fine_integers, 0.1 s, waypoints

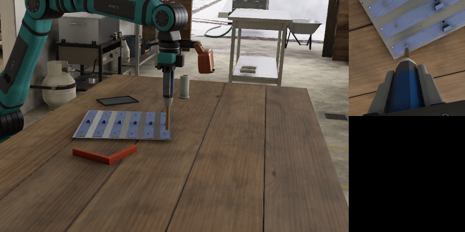R 751 -505 158, 0 0 -100, 26 97 0, 31. Base. Camera 712 -1942 502, 4 96 -29, 100 -3 3
75131,-50541,15799,4057,31123,41,3103,0,0,0

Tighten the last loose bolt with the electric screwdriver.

74466,-50133,15139,4051,31117,39,0,-7,-45,-1
